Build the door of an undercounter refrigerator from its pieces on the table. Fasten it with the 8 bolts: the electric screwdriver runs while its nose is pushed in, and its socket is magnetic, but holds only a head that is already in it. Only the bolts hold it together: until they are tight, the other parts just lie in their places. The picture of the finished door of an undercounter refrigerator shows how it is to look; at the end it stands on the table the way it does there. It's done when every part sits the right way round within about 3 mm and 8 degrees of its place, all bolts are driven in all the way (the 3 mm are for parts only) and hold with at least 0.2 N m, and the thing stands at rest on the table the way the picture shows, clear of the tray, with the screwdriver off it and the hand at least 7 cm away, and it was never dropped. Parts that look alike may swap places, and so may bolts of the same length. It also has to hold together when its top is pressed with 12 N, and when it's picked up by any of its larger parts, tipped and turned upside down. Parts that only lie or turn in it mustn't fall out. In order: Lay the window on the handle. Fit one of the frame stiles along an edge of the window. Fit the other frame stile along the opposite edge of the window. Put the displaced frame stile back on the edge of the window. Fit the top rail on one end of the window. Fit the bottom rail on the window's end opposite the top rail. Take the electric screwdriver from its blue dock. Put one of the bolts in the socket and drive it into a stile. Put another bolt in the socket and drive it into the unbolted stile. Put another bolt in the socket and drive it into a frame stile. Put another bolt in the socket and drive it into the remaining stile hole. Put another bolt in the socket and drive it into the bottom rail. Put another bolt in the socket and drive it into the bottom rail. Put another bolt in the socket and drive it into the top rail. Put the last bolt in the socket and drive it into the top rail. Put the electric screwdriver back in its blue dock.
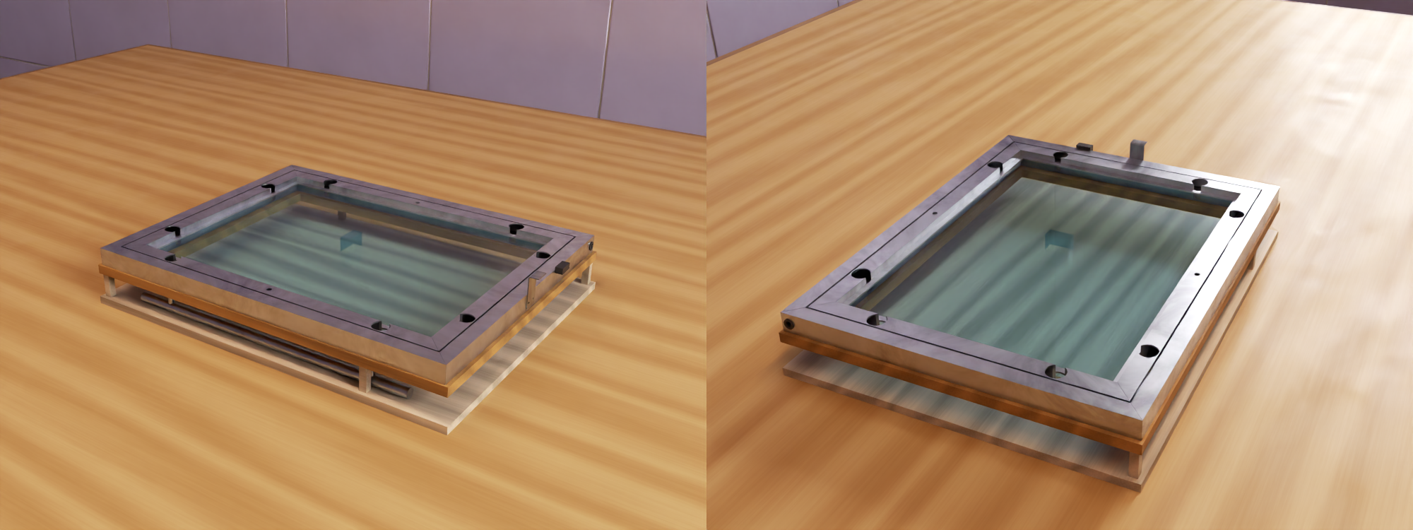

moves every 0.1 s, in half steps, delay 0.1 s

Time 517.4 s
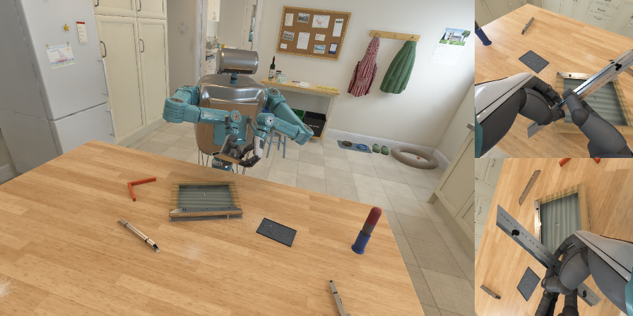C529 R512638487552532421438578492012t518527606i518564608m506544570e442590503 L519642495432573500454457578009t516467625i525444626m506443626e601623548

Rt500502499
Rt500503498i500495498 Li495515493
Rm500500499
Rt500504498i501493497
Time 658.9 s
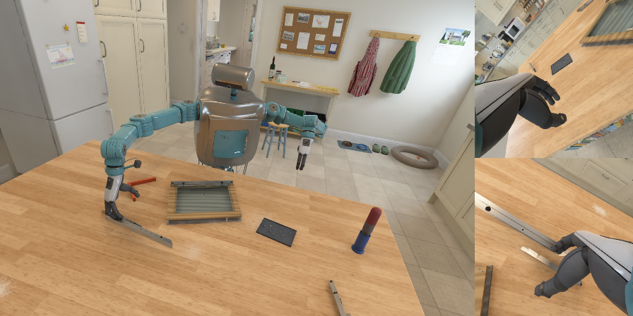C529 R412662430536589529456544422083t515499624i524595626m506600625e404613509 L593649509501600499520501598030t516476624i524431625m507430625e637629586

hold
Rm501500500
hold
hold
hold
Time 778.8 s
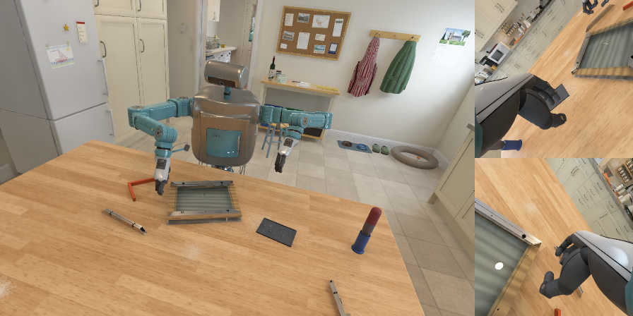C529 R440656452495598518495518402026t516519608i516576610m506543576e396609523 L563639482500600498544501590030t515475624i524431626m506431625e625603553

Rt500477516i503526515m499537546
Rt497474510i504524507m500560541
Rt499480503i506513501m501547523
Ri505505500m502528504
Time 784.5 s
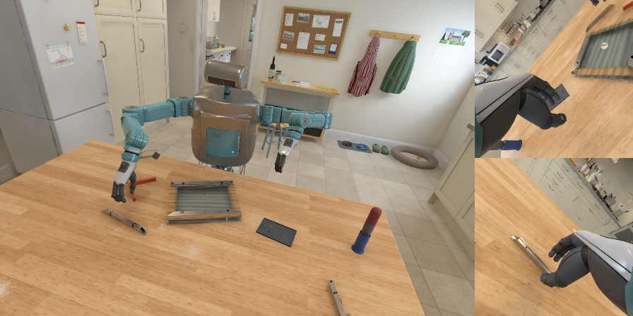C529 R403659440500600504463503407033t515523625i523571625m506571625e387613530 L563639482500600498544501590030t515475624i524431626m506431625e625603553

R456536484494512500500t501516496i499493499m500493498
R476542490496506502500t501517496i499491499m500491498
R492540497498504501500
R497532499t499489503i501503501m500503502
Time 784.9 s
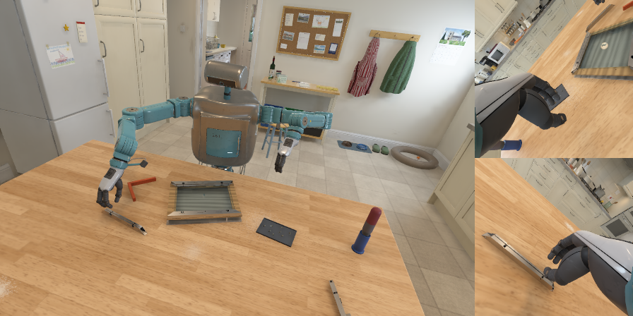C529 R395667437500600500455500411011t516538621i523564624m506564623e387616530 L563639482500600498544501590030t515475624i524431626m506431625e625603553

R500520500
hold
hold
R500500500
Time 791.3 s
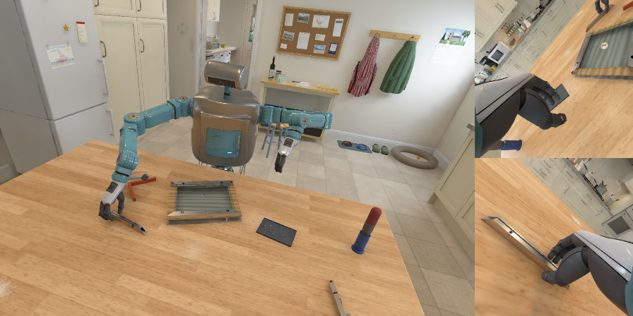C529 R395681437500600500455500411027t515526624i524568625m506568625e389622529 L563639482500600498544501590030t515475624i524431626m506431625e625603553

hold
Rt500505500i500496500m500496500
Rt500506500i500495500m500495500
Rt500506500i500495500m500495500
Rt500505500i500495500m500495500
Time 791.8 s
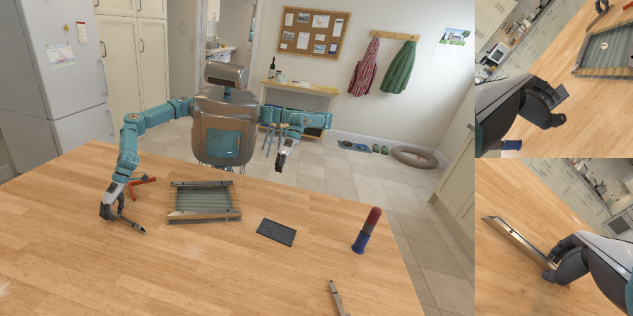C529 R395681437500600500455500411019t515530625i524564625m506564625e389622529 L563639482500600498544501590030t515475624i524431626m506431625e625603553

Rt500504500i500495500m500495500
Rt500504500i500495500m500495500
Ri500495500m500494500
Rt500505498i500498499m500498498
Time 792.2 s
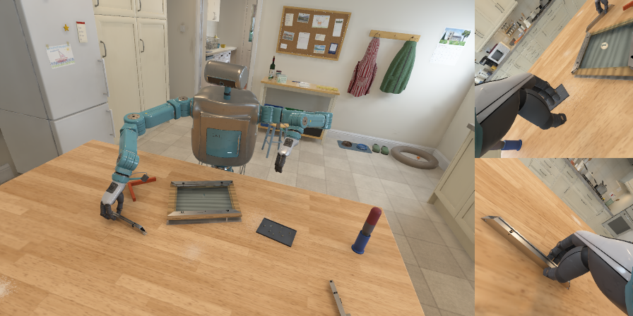C529 R395681437500600500455500411011t515533625i524560626m506560626e389622529 L563639482500600498544501590030t515475624i524431626m506431625e625603553

Rt501512496i499495498m500495497
Rt502520492i498492496m499493495
Rt502520493i498491497m499491496
hold
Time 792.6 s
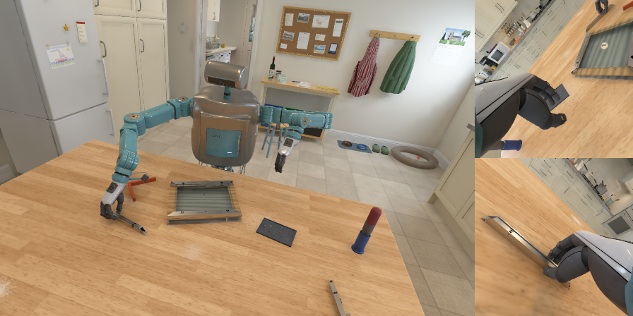C529 R395681437500600500455500411009t515535624i524559625m506559625e389622529 L563639482500600498544501590030t515475624i524431626m506431625e625603553

hold
hold
Ri498490496
hold
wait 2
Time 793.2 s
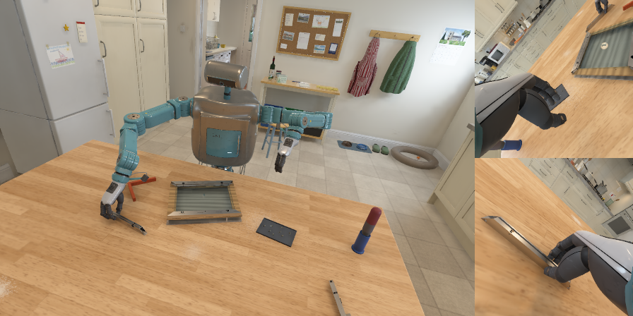C529 R395681437500600500455500411009t515535624i523559625m506559625e389622529 L563639482500600498544501590030t515475624i524431626m506431625e625603553

hold
R500498500
R500492500
R500482500
R500474500
R499470498
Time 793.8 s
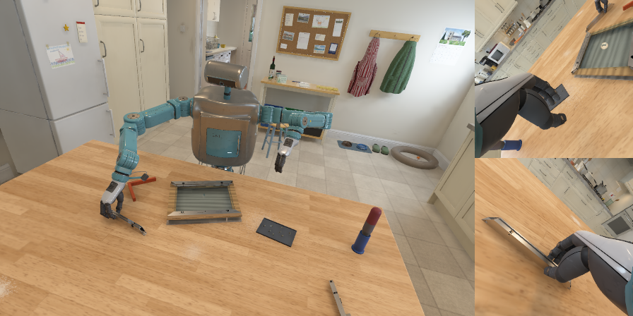C529 R395678437500600500455500411009t515535624i523559625m506559625e388620530 L563639482500600498544501590030t515475624i524431626m506431625e625603553

R499470498
R500476500
R500484500
R500492500
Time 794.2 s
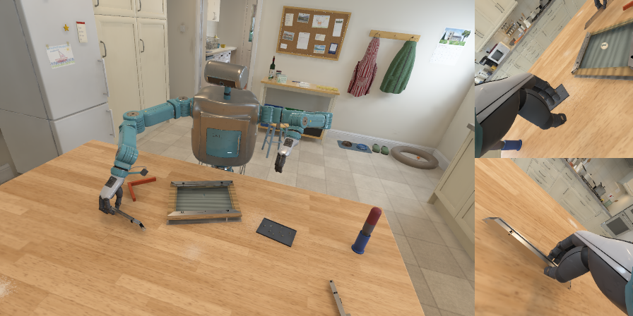C529 R395673436500600500455500411009t515535624i523559625m506559625e388618530 L563639482500600498544501590030t515475624i524431626m506431625e625603553

hold
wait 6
Rt501518493
hold
hold
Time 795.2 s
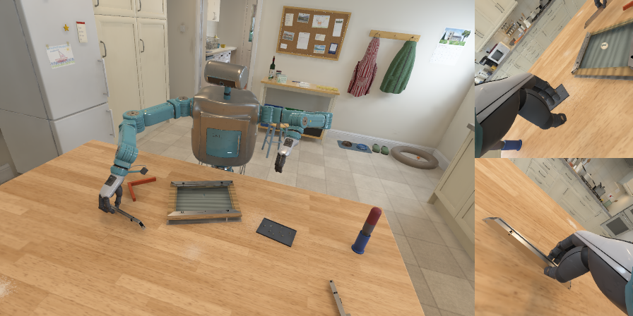C529 R395672436500600500455500411009t515535624i523559625m506559625e388618530 L563639482500600498544501590030t515475624i524431626m506431625e625603553

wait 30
Rt502518493
hold
hold
hold
Rt502518494
hold
hold
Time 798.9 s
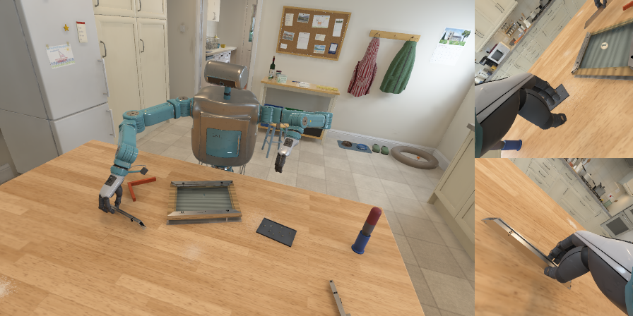C529 R395672436500600500455500411009t515535624i523559625m506559625e388618530 L563639482500600498544501590030t515475624i524431626m506431625e625603553

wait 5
Lt500503501i500495501m500503499
Lt500514502i498484502m499515488
Lt500524502i495473501m499525469
Lt500531498i494474498m500520462
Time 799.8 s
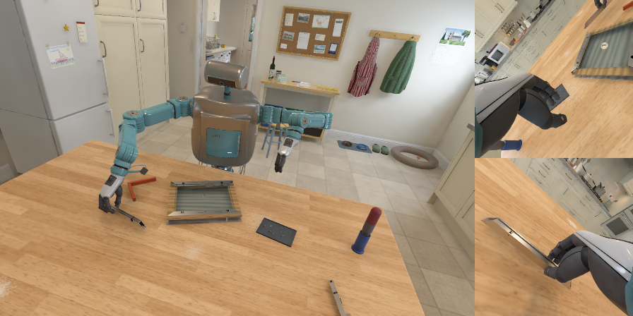C529 R395672436500600500455500411009t515535624i523559625m506559625e388618530 L563639482500600498544501590037t515483626i523421627m506440618e625603553

Lt500525497i494479496m501511466
Li496489497m501502482
Lm500502491
Lm500500494
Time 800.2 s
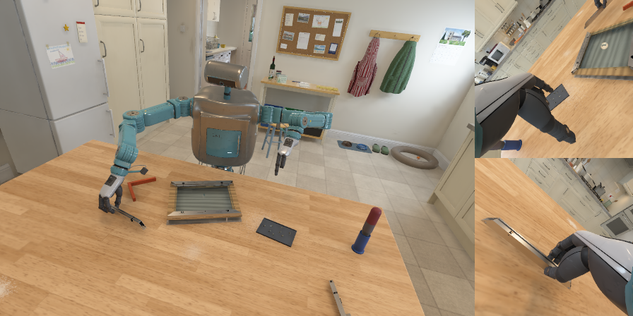C529 R395672436500600500455500411009t515535624i523559625m506559625e388618530 L563639482500600498544501590070t515511623i516395624m506456579e625603553

hold
hold
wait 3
R500498500 Lt500492502i499502501
R500488500e502488499 L496500500503498501500t500486502i499507502
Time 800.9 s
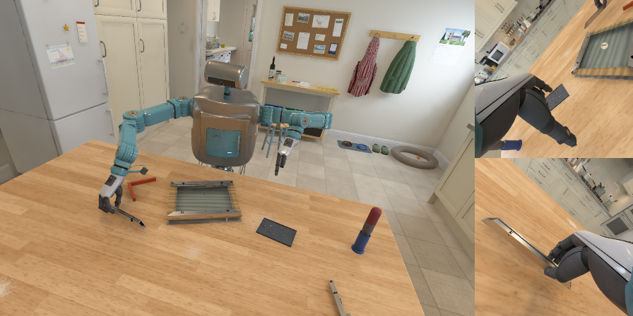C529 R395672436500600500455500411009t515535624i523559625m506559625e388618530 L563639482500600498544501590070t515511623i516395624m506456574e625603553

R500476500 L488498498507494501500t500485500i499512501
R505462502498498501500 L480498498512488502500t500487495i500512500
R513454505497494499500 L472500495517484504500t500490489i500508498
R526450511495486498500 L462498492519478505500t501488484i500508490
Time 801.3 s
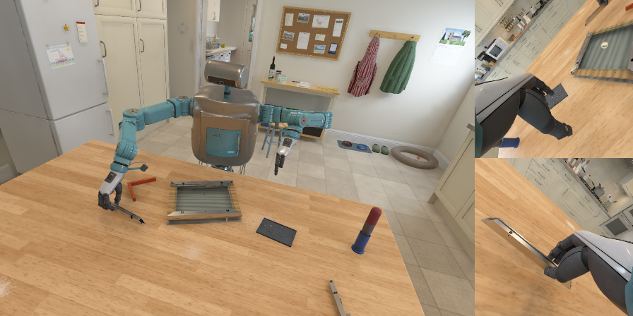C529 R396665437500600499456499410009t515535624i523559625m506559625e387615531 L559639482498600506537495593044t515493620i515410625m506456574e623600548

R540454518494480496500 L458496492522474506500t501490487i501511483
R553464523492474497500 L455498491525474507500t500494492i501511484
R565472527490470496500 L457498490526474506500t500496497i501508491
R571480529487466495500e474496526 L456498493526474506500i500503497
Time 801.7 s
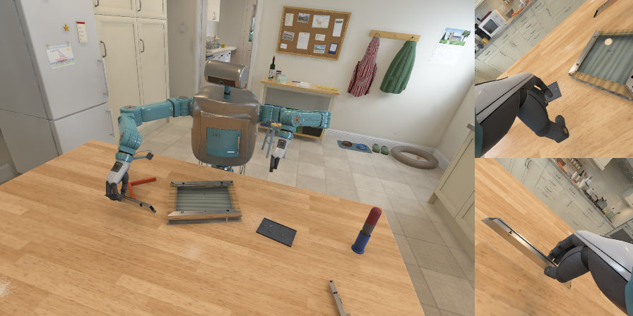C529 R405657440502600494470495405009t515535624i523559625m506559625e382613536 L550638481492597521522481596029t516483607i516422609m506456574e615597538

R573482530487466495500 L456496494526474506500t500496499i500500499
R572482531487466495500 L456496493525474507500t500495499i500502499m500500498
R571478529487466495500 L455496491524474505500t500494499i500503499m500500497
R569480530489466494500 L456500493526474504500m500500497e456486467
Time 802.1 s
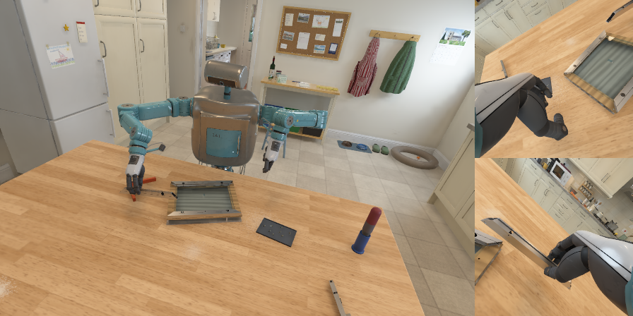C529 R421653447508599485494485401009t515535624i523559625m506559625e378613540 L540637480482591537504464593023t516479606i516425607m506456573e606594529

R568480528489466494500 L456500494526474506500t500503500i500500501m500500502
R568480528487466495500 L456500494525474507500
R569484530487466495500 L458500492525474507500
R569484530489466494500 L459498489525474507500
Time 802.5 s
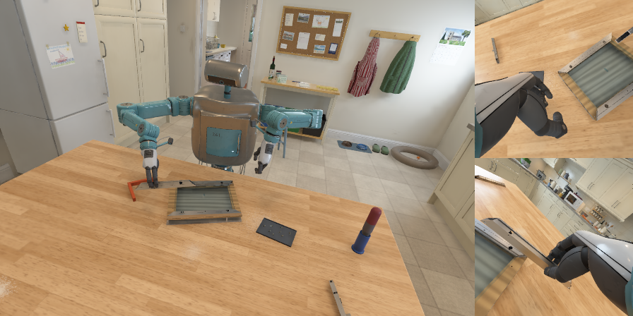C529 R436649453515596478518476405009t515535624i523559625m506559625e376613542 L530636479470582548489447584024t516480606i516426608m506457574e597593523

R572482531489466494500 L459498491525474507500
R573480530487466495500 L460500493526474506500
R573480528487466495500e503496492 L459500496526474506500
R569480525487466495500 L458500494525474507500e462500481
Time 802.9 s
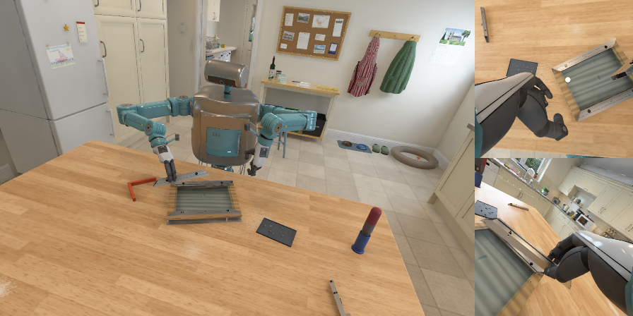C529 R453644460526593474542465416008t515535624i523559625m506559625e377614541 L519635478454569557476429566025t516481606i516426608m506456575e588594518

R568482521487466495500 L458502494525474507500
R569480525487466495500 L458498494524474505500
R570480527489466494500 L458504494526474504500
R570480527487466495500 L458502494526474506500
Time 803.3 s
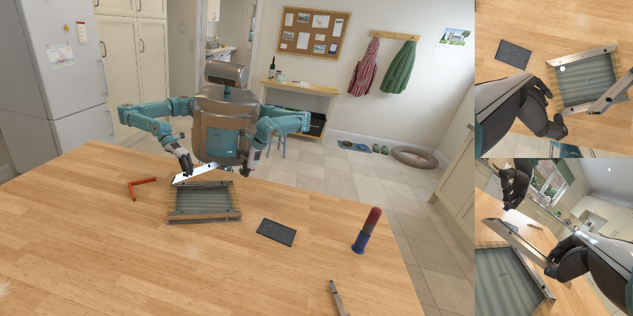C529 R466641464534590473558457431008t515535624i523559625m506559625e379613538 L511635477442557558469419549025t516481606i516426608m506456575e580595514

R568482528487466495500 L457500496525474507500
R563484526490470496500 L460498497522476506500
R554486521490474496500 L464498498519480505500
R541492515492480497500 L473498498515484505500
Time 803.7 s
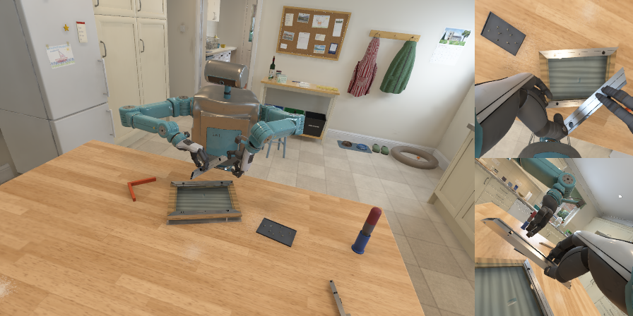C529 R481637470543587474571450450008t515535624i523559625m506559625e384614534 L502634475429545555466410528025t516481606i516426608m506456575e574598512

R526496511497488497500t503518493 L482498499510490502500
R513496505499494498500
L498500501
R500500500
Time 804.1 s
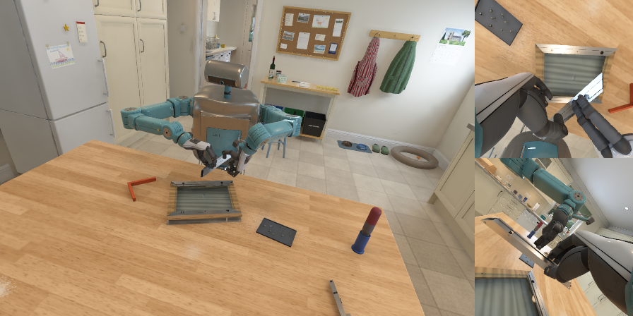C529 R486636472546585475574448457008t515535624i523559625m506559625e385615532 L498633475426540553465408521025t516481606i516426608m506456575e572599512

hold
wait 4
Rt502518494
hold
hold
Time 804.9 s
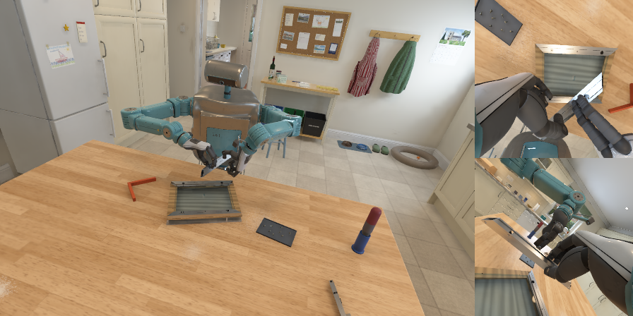C529 R486636472546585475574448457008t515535624i523559625m506559625e385615532 L498634475426540553466408521025t516481606i516426608m506456575e572599512

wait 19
Rm500492497
hold
hold
hold
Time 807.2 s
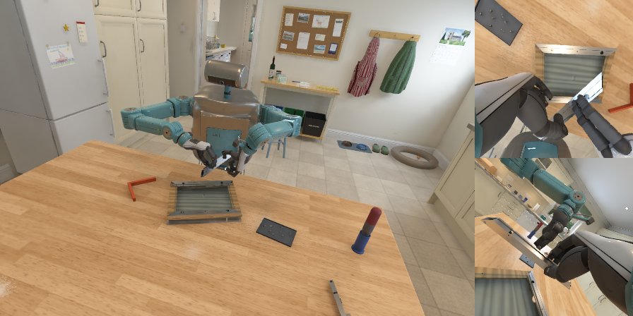C529 R486636472546585475574448457009t515535624i523559625m506559625e385615532 L498633475426540553466408521025t516481606i516426608m506456575e572599512

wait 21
L496502502
L493504505
L485506511
L478508514
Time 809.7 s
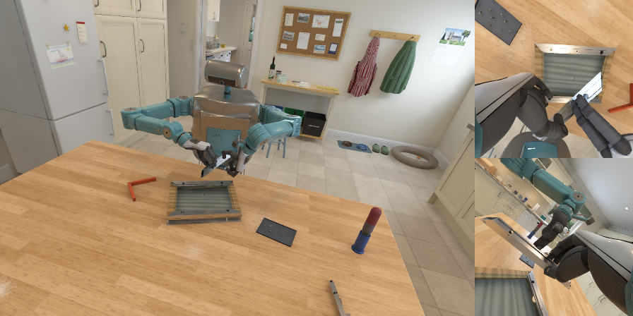C529 R486636472546585475574448457009t515535624i523559625m506559625e385615532 L497634476426540553466408521025t516481606i516426608m506456575e572599512

L471512519
L470514521e500498500
Re499496498 L474512520
L479508513
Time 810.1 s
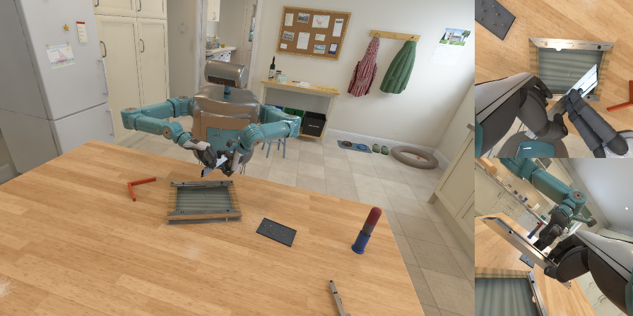C529 R486636472546585475574448457009t515535624i523559625m506559625e385615532 L491637480426540553465409521025t516481606i516426608m506456575e571599511

L487504510498500501500
L493506505
L498504501
Rm500491496 L498502501
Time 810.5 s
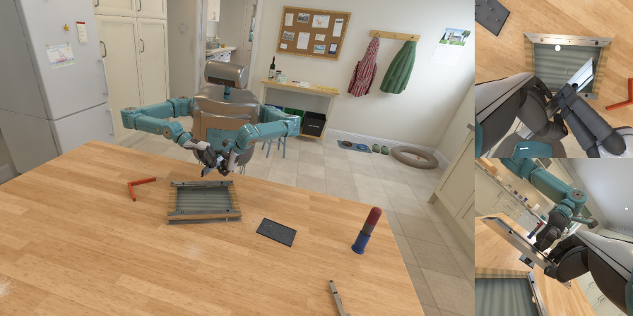C529 R486636472546585475574448457009t515535624i523559625m506559625e385615532 L489638481425540553466409522025t516481606i516426608m506456575e571599511

hold
Lt500499500i500502500
Rm499491496 Lt501496500i501505500
hold
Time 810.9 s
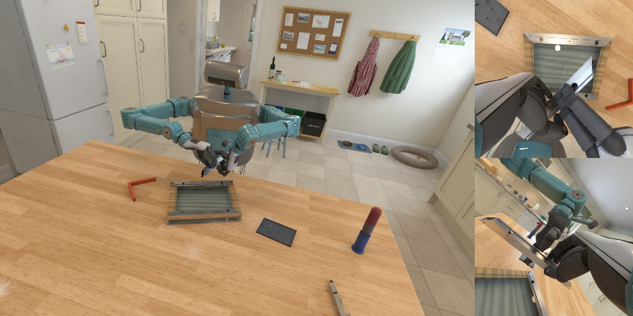C529 R486636472546585475574448457008t515535624i523559625m507559625e385615532 L489638482426540553466409522024t516480606i516427608m506456575e571599511

Li501505500
Li500505500
Lt500497500i500505500
Lt500497500i500505500
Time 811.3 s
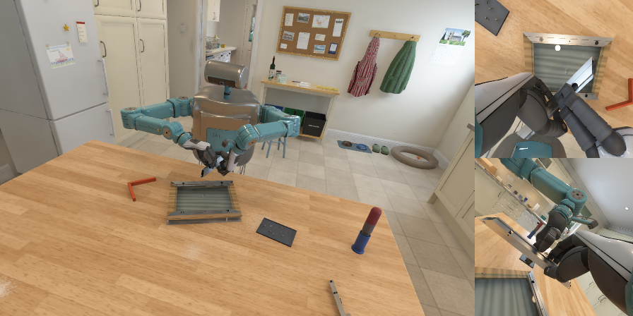C529 R486636472546585475574448457008t515535624i523559625m507559625e385615532 L489638482426540553466409522017t517477606i517433608m506456575e571599511

Lt501496500i501505500
Lt500501500i500502499
Ri499491497 Lt500497499i501505497m500500498
Lt500493497i501508495m500500497
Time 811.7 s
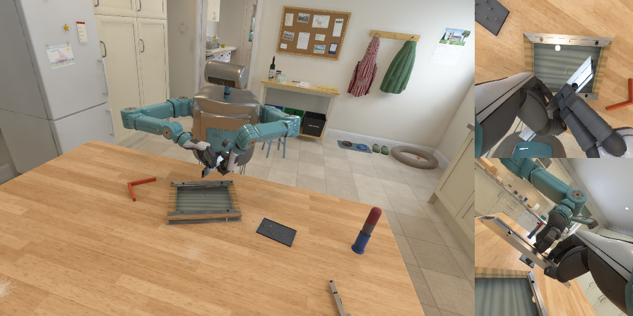C529 R486636472546585475574448457009t515535624i523558625m507559625e385615532 L489638481426540553466409522014t517475606i517435608m506456575e571599511

Lt501491497i502509495m500500497
Li502509496m500500497
Rt503519493 Lt500496499i501507498m500500497
Lt499498499i500505498m500500497
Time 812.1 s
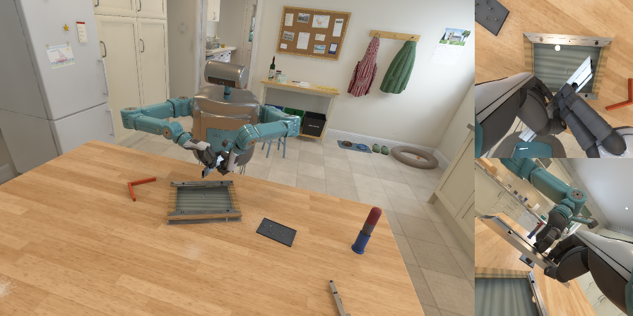C529 R485636472546585475573448457009t515535624i524558625m507559625e385615532 L489638482425540553466409522012t518473606i518435608m506456571e571599511

hold
Ri498492497 Li501505498
hold
hold
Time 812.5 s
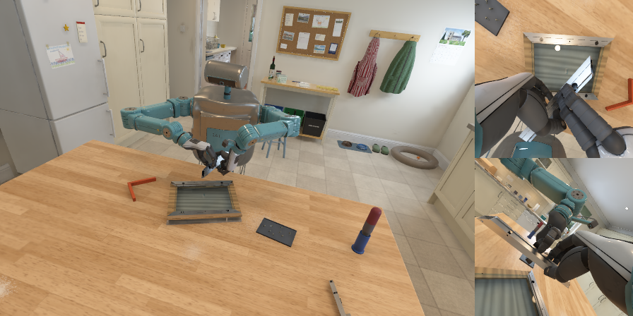C529 R485636472546585475574448457009t515535624i524558625m507559625e385615532 L489638481425540553466409522012t517473607i518435608m506456569e571599511

Lm500500501
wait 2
Rt503518493
Rt501509497i499496499m500496498
Rt500499500i500501500m500501500
hold
Rt500499500i500502500m500502500
Rt500499500i500502500m500502500
Rt500497500i500504500m500504500
Rt501491499i500509500m500509500
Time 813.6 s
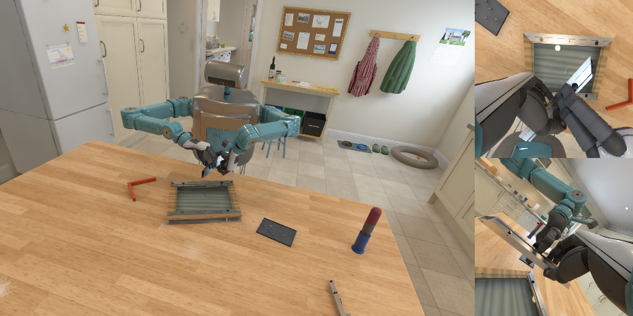C529 R486636472546585475574448457014t514532625i523560625m507561625e385615532 L489638481425540553466409522012t517473607i518435608m506456569e571599511

Rt501491499
Rt501494500m500505500
Rt500498500
Rt500501500
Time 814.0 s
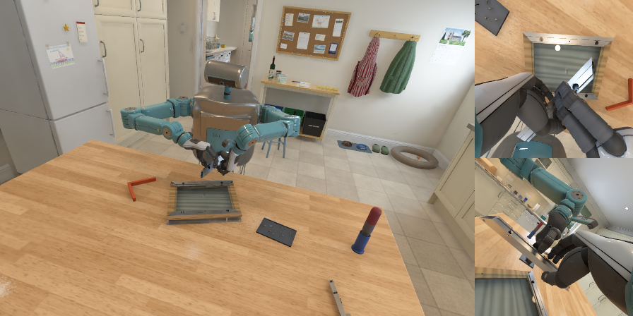C529 R486636472546585475574448457031t515523624i523569625m507569625e385615532 L489638482426540553466409522012t517473607i518435608m506456569e571599511

Rt500501500
R498498501
R496494502
R493486505 Lt500498499
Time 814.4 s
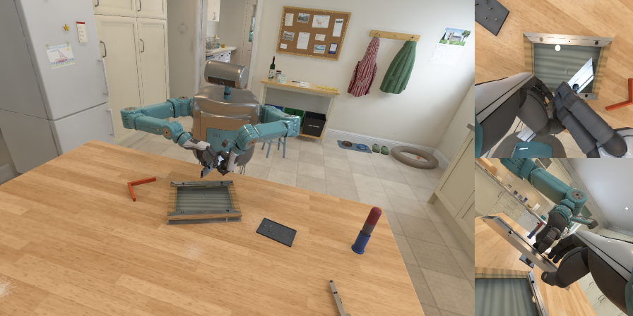C529 R485635472546585475573448457030t515524624i523569625m507569625e385614532 L489638482426540553466409522012t517473607i518436608m506456569e571599511

R488476507 Lt500497498m500500499
R482466510 Lt500495498i501507497
R479460511 Lt500495498i501508497m500500498
R482466508 Lt500494498
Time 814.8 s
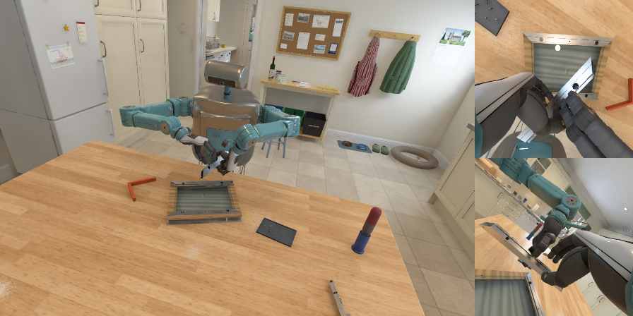C529 R482629474546585475573448457030t515524624i523569625m507569625e382612535 L489638482426540553466409522011t518472607i518436608m506456568e571599511

R488474507 Li501509496m500499498
R493486505 Lt500492497
R496494502 Li502509496m500499498
Lt501491496i502510496
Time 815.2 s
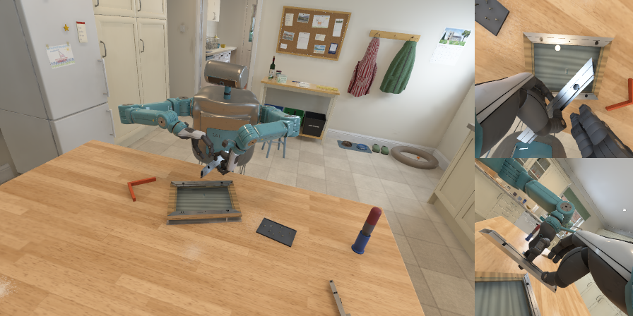C529 R480625475546585475573448457030t515524624i523569625m507569625e381611536 L489638482426540553466409522011t518472607i518437608m506455566e571599511

R500500500 Lm500500498
Lt501490495i502511495
Lm500500498
Lt500490495
